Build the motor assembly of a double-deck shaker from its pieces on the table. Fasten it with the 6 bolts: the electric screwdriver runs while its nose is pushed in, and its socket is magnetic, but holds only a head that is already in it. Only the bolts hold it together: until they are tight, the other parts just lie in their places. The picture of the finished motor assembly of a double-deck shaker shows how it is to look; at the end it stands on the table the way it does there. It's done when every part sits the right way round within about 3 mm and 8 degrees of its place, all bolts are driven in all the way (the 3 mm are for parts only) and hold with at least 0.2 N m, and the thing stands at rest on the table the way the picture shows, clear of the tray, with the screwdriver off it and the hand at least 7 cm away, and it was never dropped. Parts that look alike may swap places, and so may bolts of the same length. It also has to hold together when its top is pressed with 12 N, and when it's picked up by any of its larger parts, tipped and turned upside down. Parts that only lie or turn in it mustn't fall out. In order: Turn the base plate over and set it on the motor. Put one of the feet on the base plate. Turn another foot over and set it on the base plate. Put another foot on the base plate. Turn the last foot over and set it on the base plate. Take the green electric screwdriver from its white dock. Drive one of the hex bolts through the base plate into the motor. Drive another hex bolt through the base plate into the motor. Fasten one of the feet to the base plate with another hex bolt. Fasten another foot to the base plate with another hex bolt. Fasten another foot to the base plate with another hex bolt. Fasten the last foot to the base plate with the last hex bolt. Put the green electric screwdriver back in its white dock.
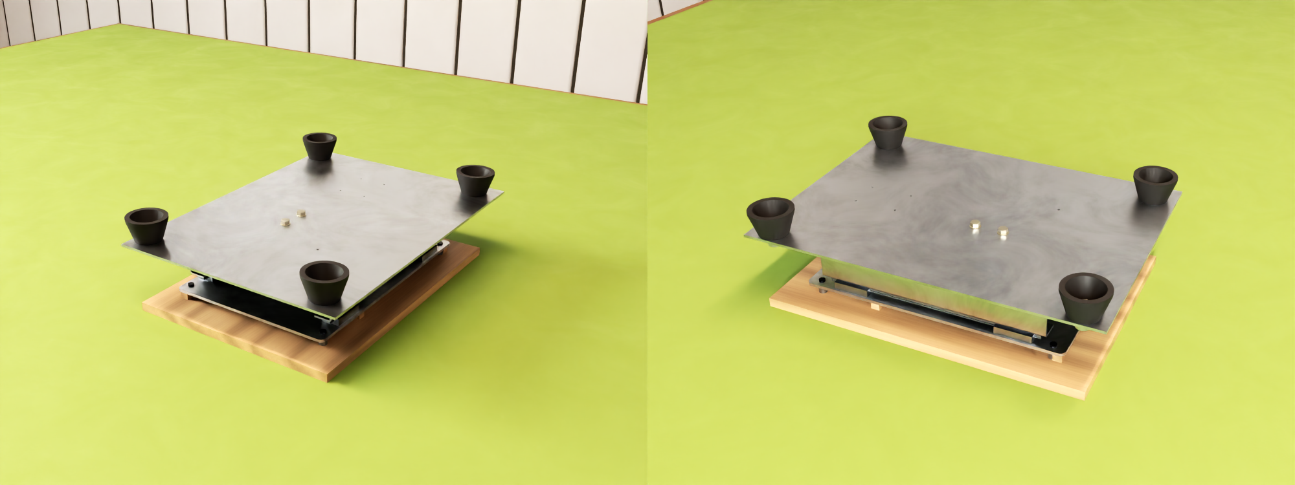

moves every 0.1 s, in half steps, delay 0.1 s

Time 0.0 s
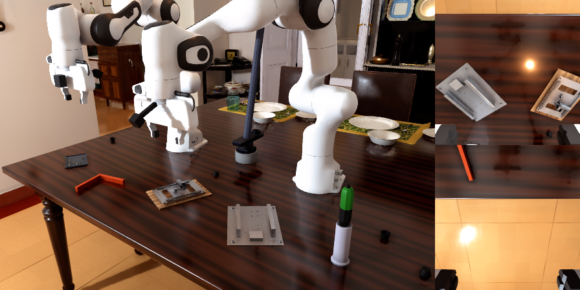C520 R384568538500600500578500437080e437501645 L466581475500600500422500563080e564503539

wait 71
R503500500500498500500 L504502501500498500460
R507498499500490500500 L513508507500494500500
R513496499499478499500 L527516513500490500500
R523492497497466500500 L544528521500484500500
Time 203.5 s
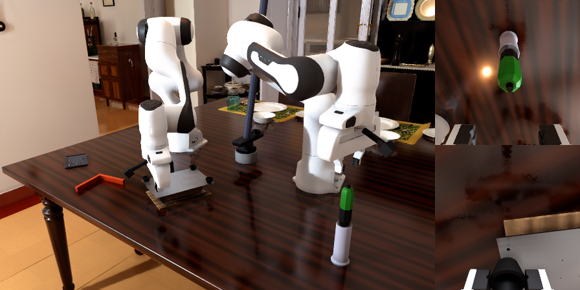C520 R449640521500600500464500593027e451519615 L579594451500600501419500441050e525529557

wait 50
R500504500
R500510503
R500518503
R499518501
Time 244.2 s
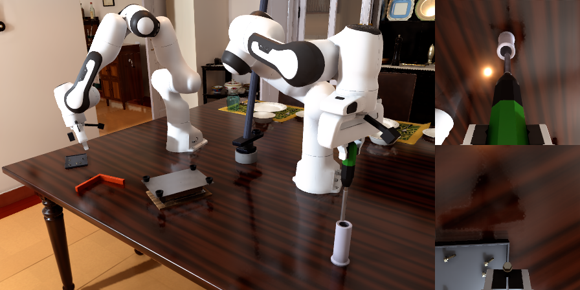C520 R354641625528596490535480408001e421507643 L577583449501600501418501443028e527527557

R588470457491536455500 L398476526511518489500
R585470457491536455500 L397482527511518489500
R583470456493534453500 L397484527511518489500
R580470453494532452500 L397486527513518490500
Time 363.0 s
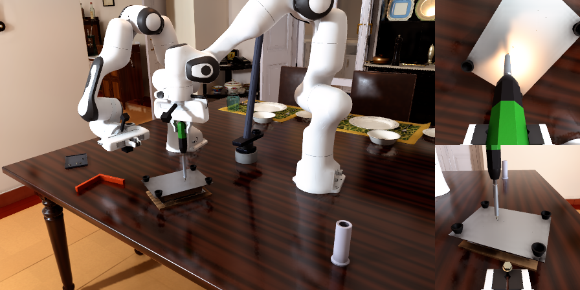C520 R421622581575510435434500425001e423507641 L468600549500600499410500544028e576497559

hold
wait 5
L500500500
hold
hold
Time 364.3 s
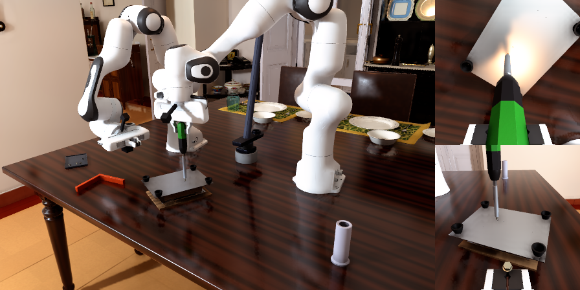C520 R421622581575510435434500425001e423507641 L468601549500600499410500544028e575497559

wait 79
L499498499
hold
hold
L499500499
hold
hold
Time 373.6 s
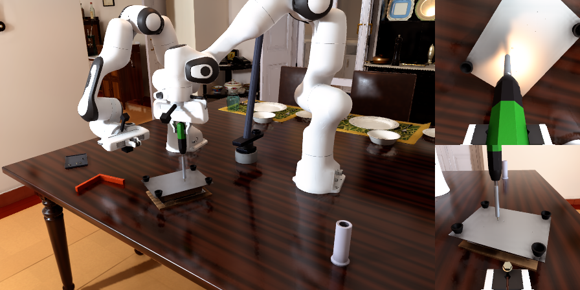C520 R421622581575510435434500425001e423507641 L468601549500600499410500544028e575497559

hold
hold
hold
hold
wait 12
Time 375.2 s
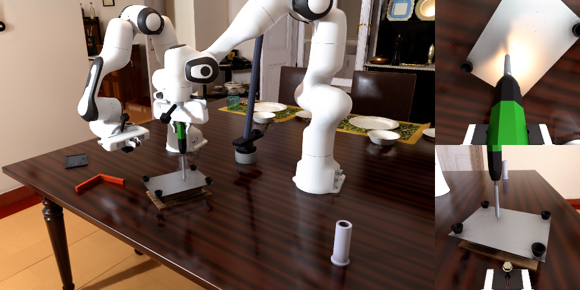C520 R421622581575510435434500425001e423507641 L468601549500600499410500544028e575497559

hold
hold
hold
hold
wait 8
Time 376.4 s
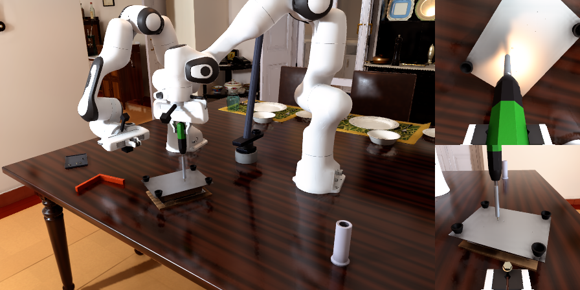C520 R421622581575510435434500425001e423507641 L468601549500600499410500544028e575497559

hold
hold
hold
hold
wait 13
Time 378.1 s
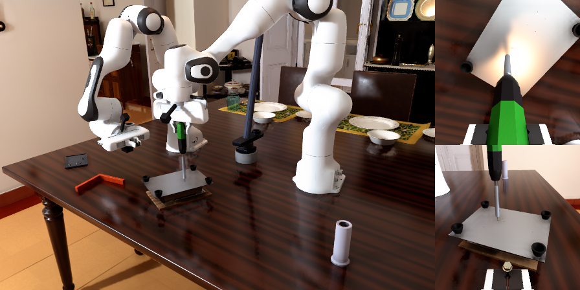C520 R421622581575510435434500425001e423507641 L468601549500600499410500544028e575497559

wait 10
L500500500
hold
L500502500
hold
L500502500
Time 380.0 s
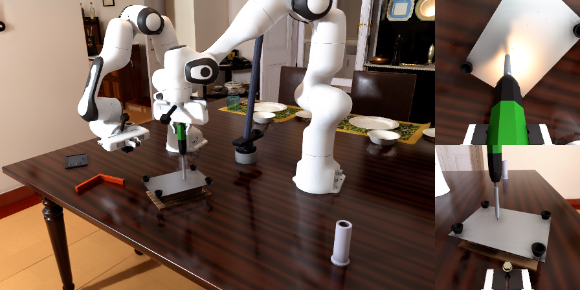C520 R421622581575510435434500425001e423507641 L468602549500600499410500544028e574497559

L500502500
hold
hold
hold
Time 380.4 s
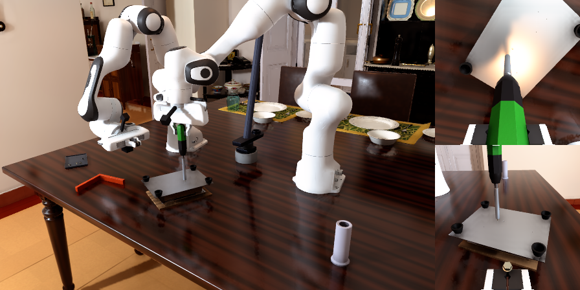C520 R421622581575510435434500425001e423507641 L468602549500600499410500544028e574497559

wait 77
L501500501
hold
L503498500
hold
L501498501
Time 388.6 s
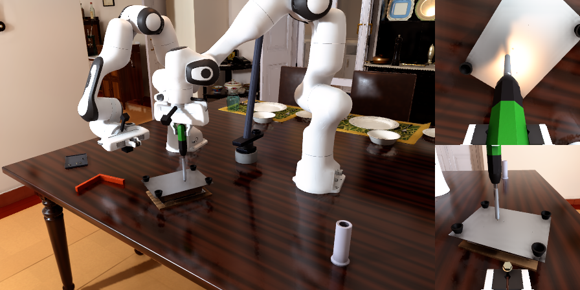C520 R421622581575510435434500425001e423507641 L468602549499600499410500544028e574497559

hold
L503498503
hold
hold
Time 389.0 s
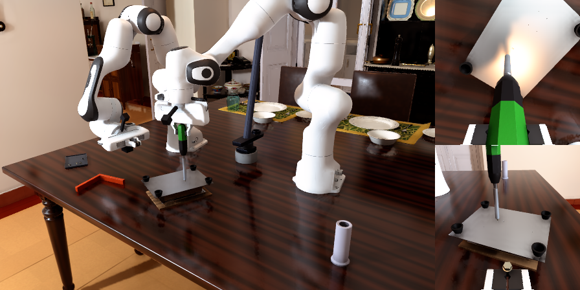C520 R421622581575510435434500425001e423507641 L469602549499600498410500544028e575497559

L501498501
hold
hold
L503500500
hold
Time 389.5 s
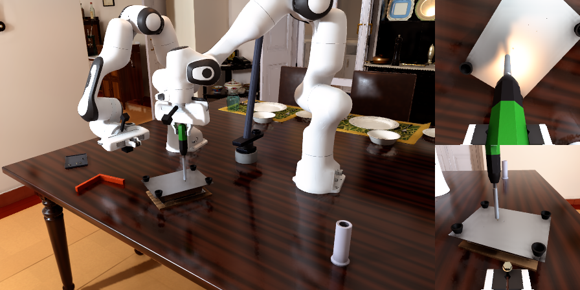C520 R421622581575510435434500425001e423507641 L469602550499600498410500544028e575497559

hold
L501498501
hold
hold
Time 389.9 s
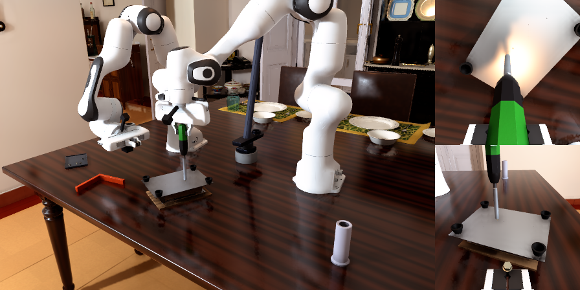C520 R421622581575510435434500425001e423507641 L469602550499600498410499544028e575497559

hold
hold
hold
hold
hold
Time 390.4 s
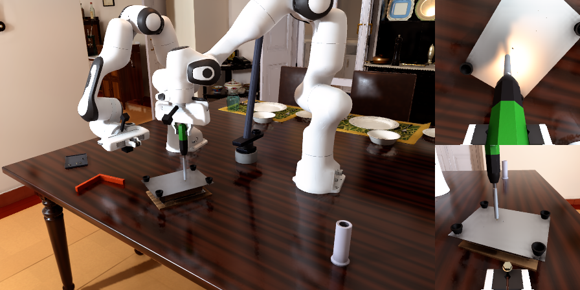C520 R421622581575510435434500425001e423507641 L469602550499600498410500544028e575497559

hold
hold
hold
hold
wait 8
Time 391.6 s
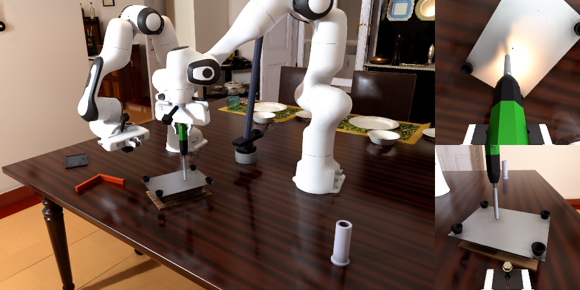C520 R421622581575510435434500425001e423507641 L469602550499600498410500544028e575497559

hold
hold
hold
hold
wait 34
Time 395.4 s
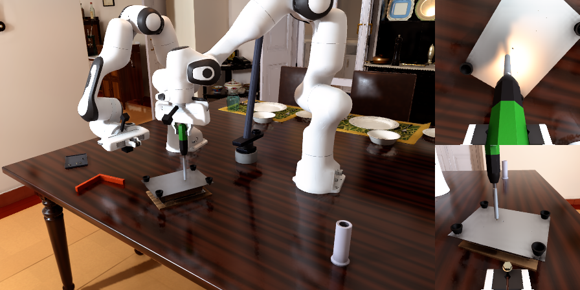C520 R421622581575510435434500425001e423507641 L469602550499600498410500544028e575497559

hold
hold
hold
hold
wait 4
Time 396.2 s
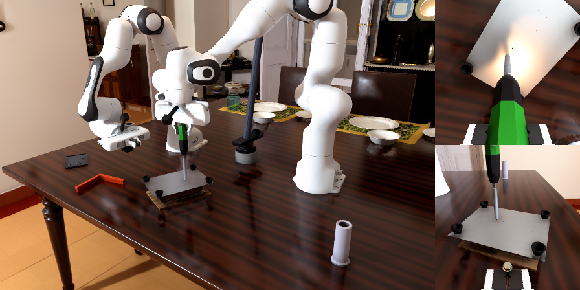C520 R421622581575510435434500425001e423507641 L469602550499600498410500544028e575497559

hold
hold
hold
hold
hold
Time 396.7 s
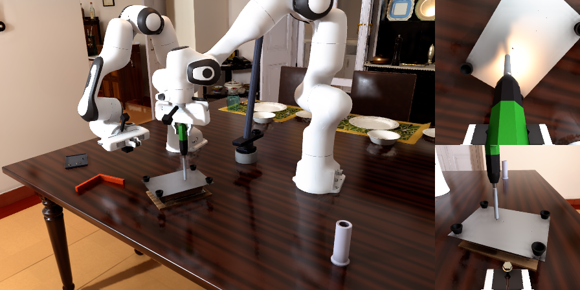C520 R421622581575510435434500425001e423507641 L469602550499600498410500544028e575497559

hold
hold
hold
hold
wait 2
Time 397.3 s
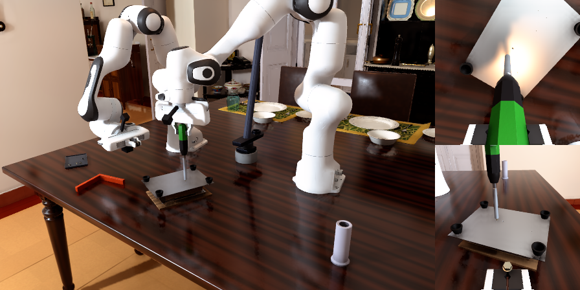C520 R421622581575510435434500425001e423507641 L469602550499600498410500544028e575497559

hold
L500500500
L499500499
hold
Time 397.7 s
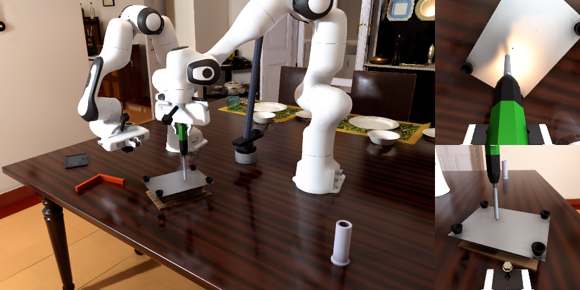C520 R421622581575510435434500425001e423507641 L469602550499600498410500544028e575497559

L499498499
L497498500
hold
L499494499
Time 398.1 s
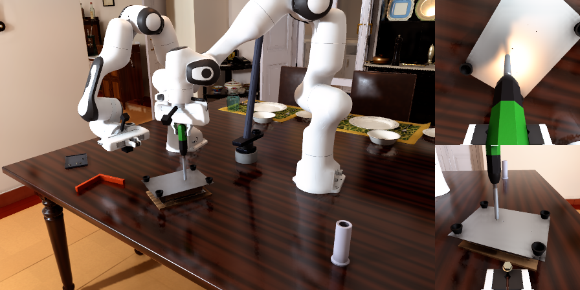C520 R421622581575510435434500425001e423507641 L468602549500600499410500544028e575497559

L499490499
L500484500
L499482499
L483482497
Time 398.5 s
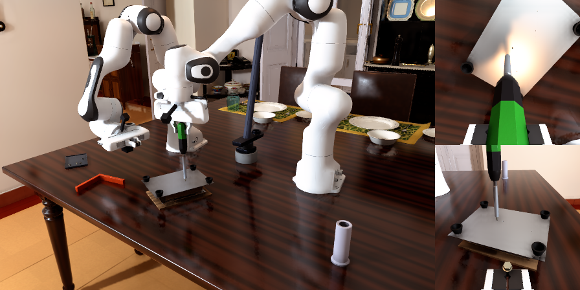C520 R421622581575510435434500425001e423507641 L468600549500600499410500544028e575497559

L460486494
L434492490
L409496486
L395498483
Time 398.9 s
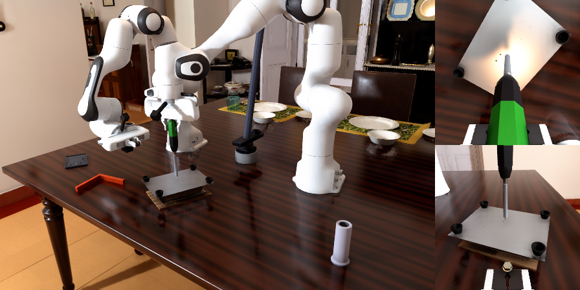C520 R421622581575510434434500425001e423507641 L458598548500600499410501544028e570498557

L392500483
L398500483
L409502486
L434508493
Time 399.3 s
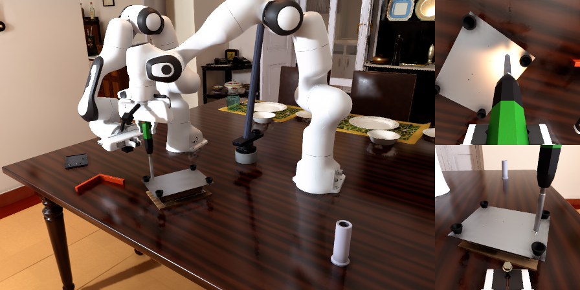C520 R421622581575510434434500425001e423507641 L437598544501600499410501544028e552506551

L459520499
L479528504
L493530507
L501520507
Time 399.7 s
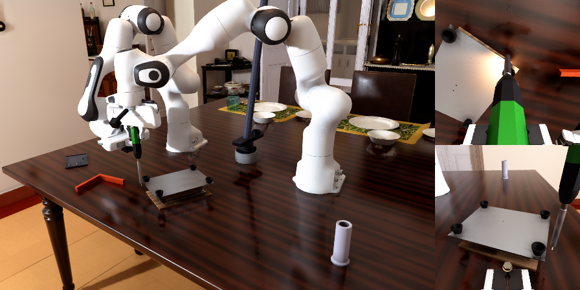C520 R421622581575510435434500425001e423507641 L429603544500600499410501544028e543512549

L504508504
L506502503
L506500503
L504498501
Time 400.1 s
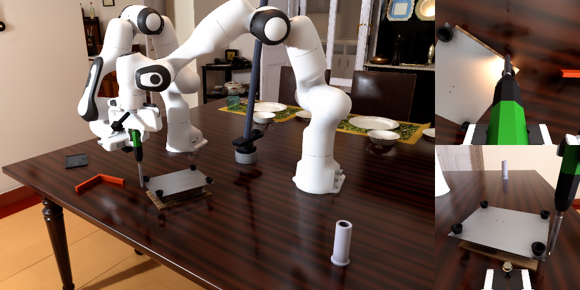C520 R421622581575510435434500425001e423507641 L429605545500600499410500544028e542513550

L504496501
hold
hold
hold
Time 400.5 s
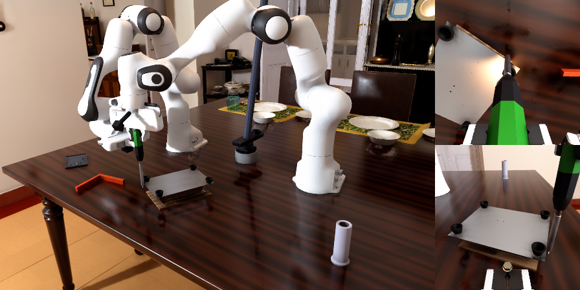C520 R421622581575510435434500425001e423507641 L430605545499600499410500544028e543512550

hold
L501500501500500497500
hold
hold
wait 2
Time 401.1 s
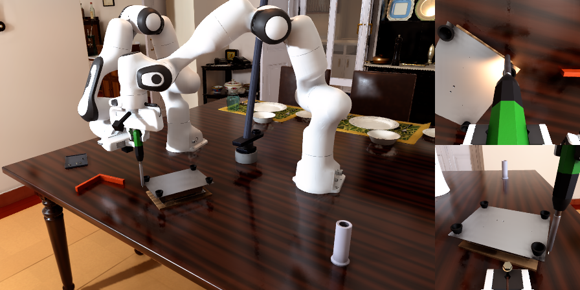C520 R421622581575510435434500425001e423507641 L430605545499600498410500544028e543512550

hold
hold
hold
hold
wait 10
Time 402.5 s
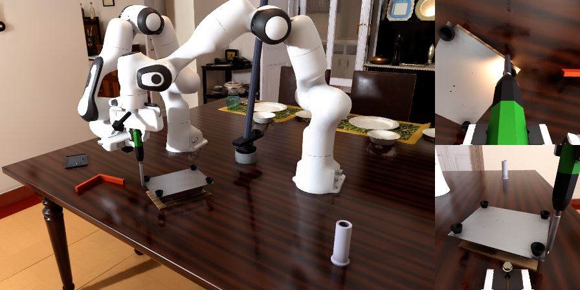C520 R421622581575510435434500425001e423507641 L430605545500600498410500544028e543512550

hold
hold
hold
hold
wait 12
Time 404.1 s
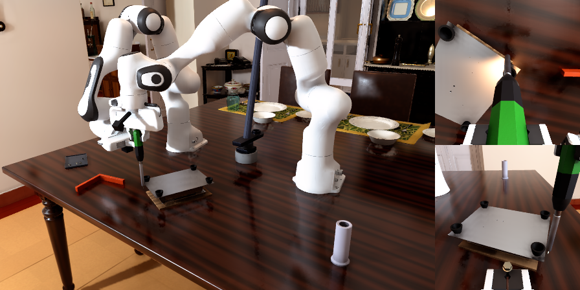C520 R421622581575510435434500425001e423507641 L430605545500600498410500544028e543512550

hold
hold
hold
hold
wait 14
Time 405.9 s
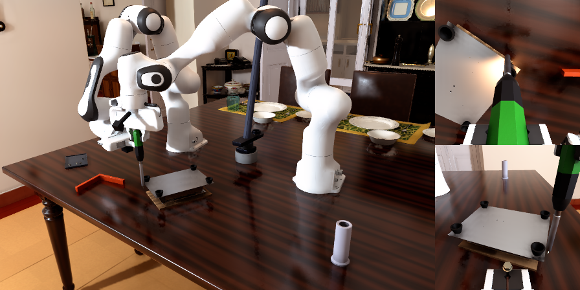C520 R421622581575510435434500425001e423507641 L430605545500600498410500544028e543512550

hold
hold
hold
hold
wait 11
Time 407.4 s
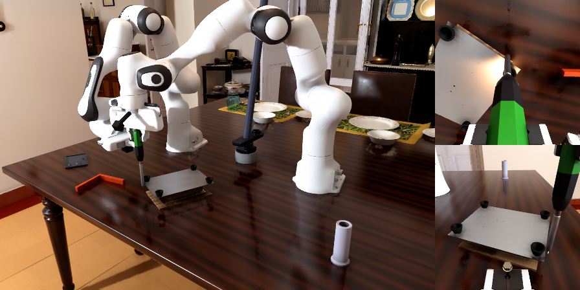C520 R421622581575510435434500425001e423507641 L430605545500600498410500544028e543512550

hold
hold
hold
hold
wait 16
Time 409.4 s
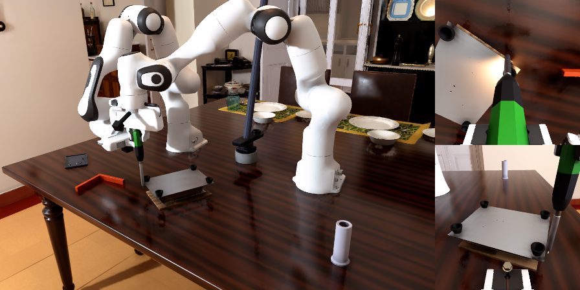C520 R421622581575510435434500425001e423507641 L430605545500600498410500544028e543512550

hold
hold
hold
hold
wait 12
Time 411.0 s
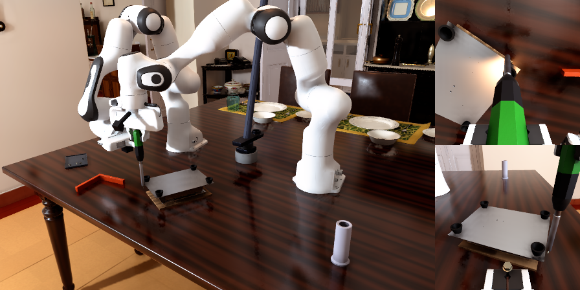C520 R421622581575510435434500425001e423507641 L430605545500600498410500544028e543512550

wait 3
L501500501
hold
L501498501
L501498501
hold
hold
L499498499
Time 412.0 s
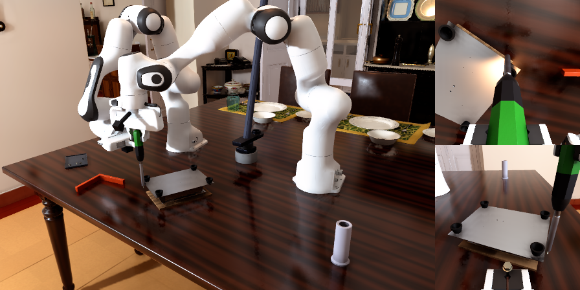C520 R421622581575510435434500425001e423507641 L430605545500600498410500544028e543512550

L493496496
L491484494
L493466496
L511454500
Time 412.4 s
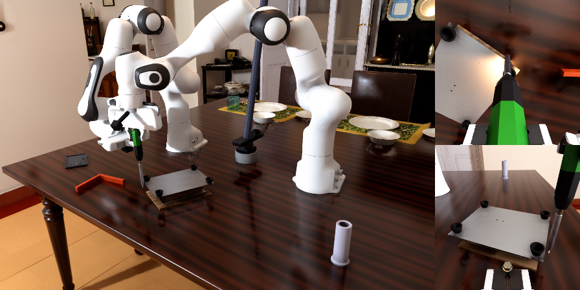C520 R421622581575510435434500425001e423507641 L429603545501600499410501544028e542513550

L535452504
L565466508499500501500
L589484512
L605498514
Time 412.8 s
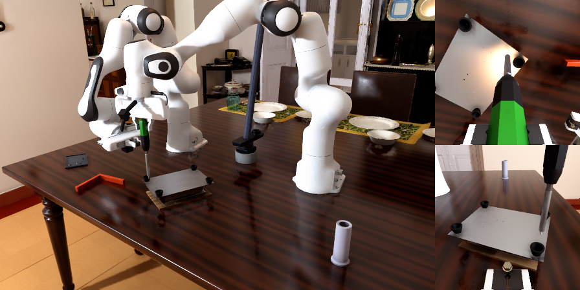C520 R421622581575510435434500425001e423507641 L439595546499600498410500544028e550507552

L608500514
L600500512
L588500511499500499500
L568500508
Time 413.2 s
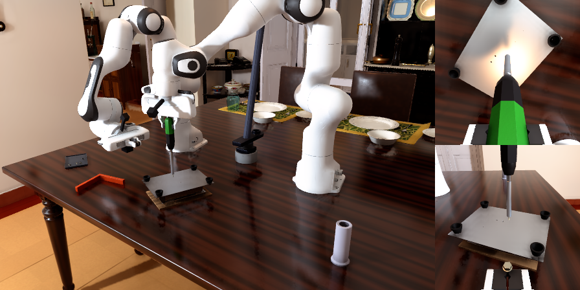C520 R421622581575510435434500425001e423507641 L460596549499600498410500544028e569498557

L547498507
L525498503
L510498501
hold
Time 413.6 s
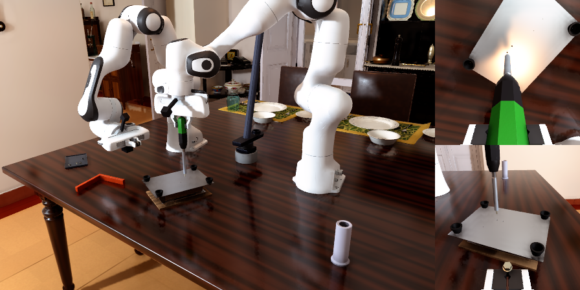C520 R421622581575510435434500425001e423507641 L469596550499600497410500544028e578496560

hold
hold
hold
hold
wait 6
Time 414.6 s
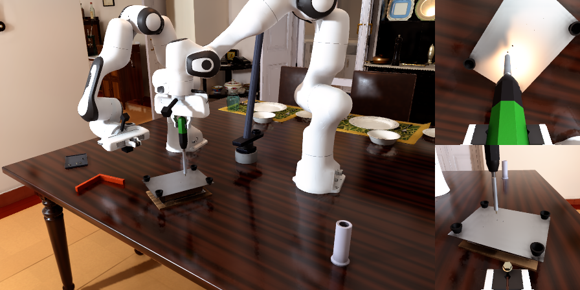C520 R421622581575510435434500425001e423507641 L469596550499600497410501544028e578496560

hold
hold
hold
hold
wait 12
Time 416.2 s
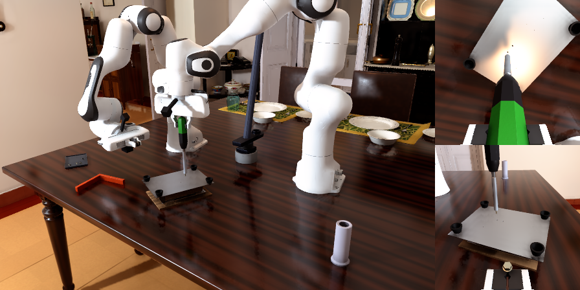C520 R421622581575510435434500425001e423507641 L469596550499600497410501544028e578496560

hold
hold
hold
hold
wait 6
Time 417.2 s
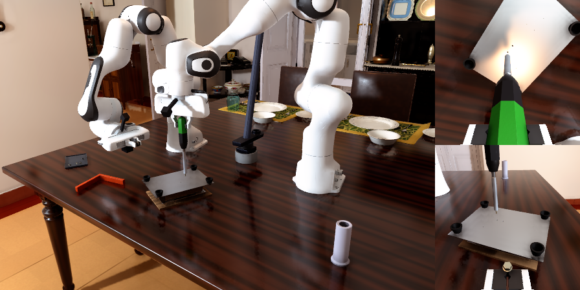C520 R421622581575510435434500425001e423507641 L469596550499600497410501544028e578496560

hold
hold
hold
hold
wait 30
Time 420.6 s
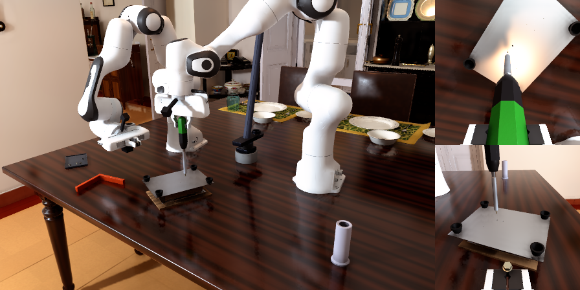C520 R421622581575510435434500425001e423507641 L469596550499600497410501544028e578496560

hold
hold
hold
hold
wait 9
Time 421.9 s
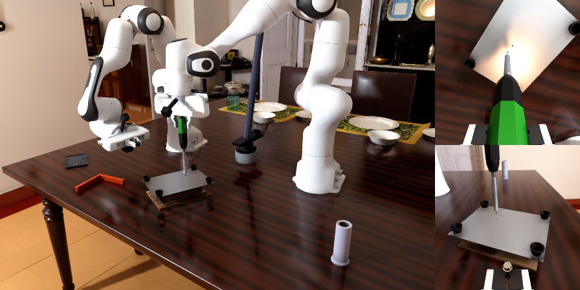C520 R421622581575510435434500425001e423507641 L469596550499600497410501544028e578496560

hold
hold
hold
hold
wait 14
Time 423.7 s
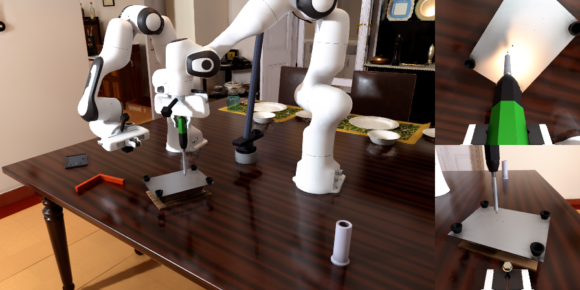C520 R421622581575510435434500425001e423507641 L469596550499600497410501544028e578496560

hold
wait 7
L500504500
L500512500
L500518500
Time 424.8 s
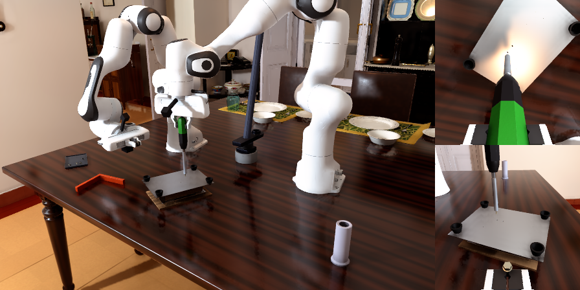C520 R421622581575510435434500425001e423507641 L469597550499600497410501544028e578496560

L500518500
L500514500
hold
L500500500
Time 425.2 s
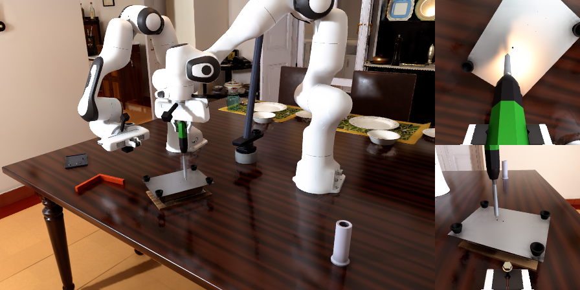C520 R421622581575510435434500425001e423507641 L469600550499600497410501544028e576497560

L500500500
hold
L500500500
L500500500
